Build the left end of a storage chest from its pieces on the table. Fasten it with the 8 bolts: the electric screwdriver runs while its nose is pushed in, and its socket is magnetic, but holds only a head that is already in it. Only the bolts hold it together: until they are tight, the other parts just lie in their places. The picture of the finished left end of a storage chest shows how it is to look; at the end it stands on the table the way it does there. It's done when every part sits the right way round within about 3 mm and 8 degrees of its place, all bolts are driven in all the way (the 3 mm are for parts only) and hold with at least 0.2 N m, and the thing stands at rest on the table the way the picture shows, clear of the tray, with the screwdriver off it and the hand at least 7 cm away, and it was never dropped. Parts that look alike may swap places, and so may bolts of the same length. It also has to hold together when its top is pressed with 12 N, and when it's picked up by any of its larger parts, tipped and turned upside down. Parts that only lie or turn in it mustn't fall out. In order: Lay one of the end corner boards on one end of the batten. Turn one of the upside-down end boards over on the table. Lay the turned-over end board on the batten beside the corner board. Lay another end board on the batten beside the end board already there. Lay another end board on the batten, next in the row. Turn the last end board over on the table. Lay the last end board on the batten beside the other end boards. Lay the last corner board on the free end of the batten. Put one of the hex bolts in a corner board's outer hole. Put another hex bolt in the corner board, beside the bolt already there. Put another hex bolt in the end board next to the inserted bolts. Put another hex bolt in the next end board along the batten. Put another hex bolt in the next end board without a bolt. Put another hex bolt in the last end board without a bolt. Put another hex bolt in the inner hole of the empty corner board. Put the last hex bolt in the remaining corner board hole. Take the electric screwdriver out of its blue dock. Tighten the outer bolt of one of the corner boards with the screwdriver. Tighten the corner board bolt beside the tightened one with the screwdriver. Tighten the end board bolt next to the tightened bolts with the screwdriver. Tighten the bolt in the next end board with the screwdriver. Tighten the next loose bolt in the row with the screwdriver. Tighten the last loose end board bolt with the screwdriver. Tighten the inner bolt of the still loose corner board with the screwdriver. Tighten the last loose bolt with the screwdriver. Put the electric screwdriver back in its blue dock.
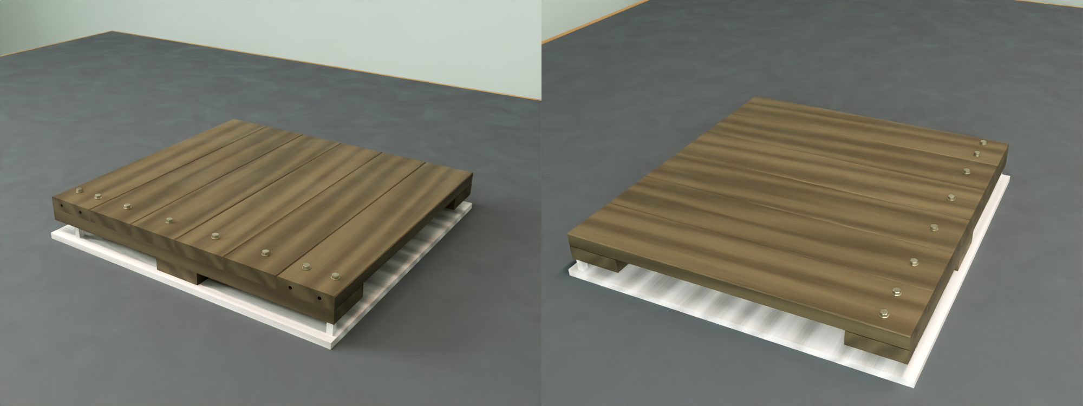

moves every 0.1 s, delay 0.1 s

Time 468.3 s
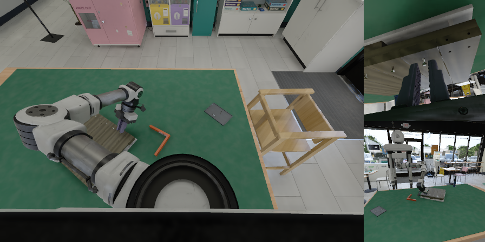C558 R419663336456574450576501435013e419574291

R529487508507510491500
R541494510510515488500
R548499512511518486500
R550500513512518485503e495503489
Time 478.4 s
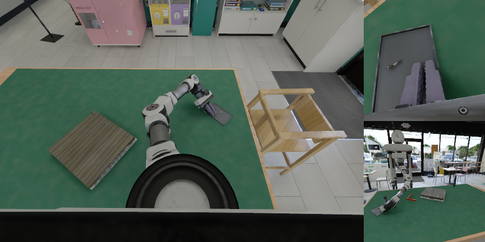C558 R548674370558558443430500429006e474616326

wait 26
R500498500
R500493500
R499483500
R499470500
R493463498501498501500
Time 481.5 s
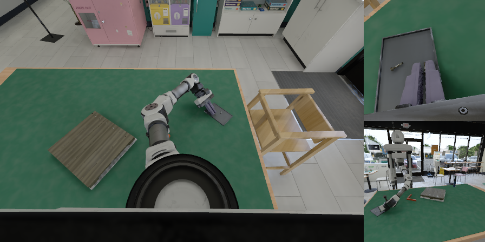C558 R548671370558558443430500429006e473615326

R481463494504493504500
R468471490507488508500
R458484486509484511500
R453495484509482513500
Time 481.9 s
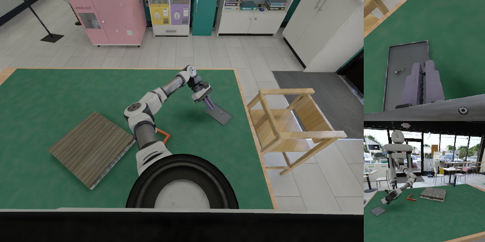C558 R541657368559565452437500423006e457610321

R451500483508481514500
R450500484507481515500
R451500484506481516500
R451500484505481517500
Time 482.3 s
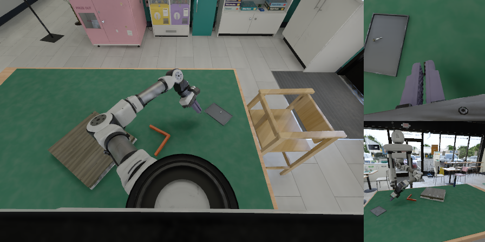C558 R522656361554580476459501409006e434604304

R452500484504481517500
R452501484503481517500
R452501484502482517500
R451501484501482517500
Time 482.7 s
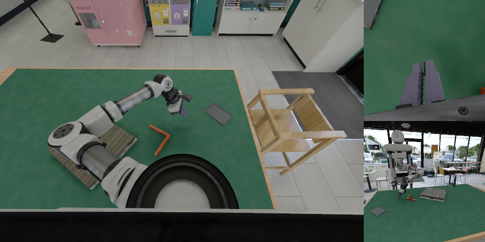C558 R502656355538592494485500401006e421593290

R450500484499481517500
R451500484498481517500
R451500485497481517500
R452500484496481517500e495479487
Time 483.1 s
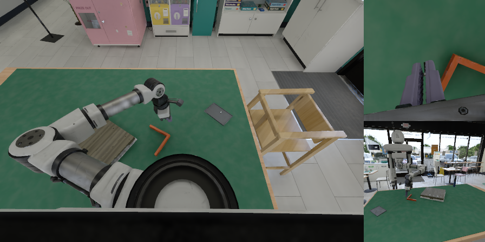C558 R482657348515599501512500401006e415582280

R451500484495481517500
R451500485494481517500
R451500485493481516500
R451499485492481515500
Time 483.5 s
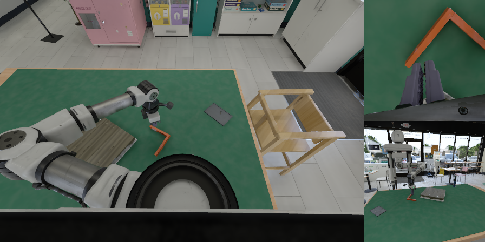C558 R462658342492600496538499408006e413575275

R451499484491481515500
R452499484490482514500
R456499485490483513500e502494504
R461499487490485511500
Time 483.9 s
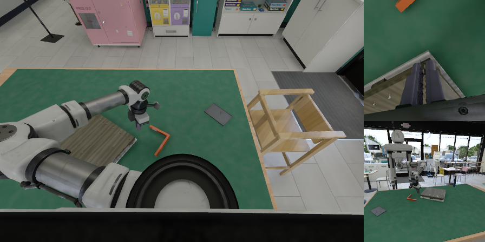C558 R442658336475595480561499421006e413569275

R470500490492488508500
R479503493495492505500
R488509496497495503500
R494512498498498502500
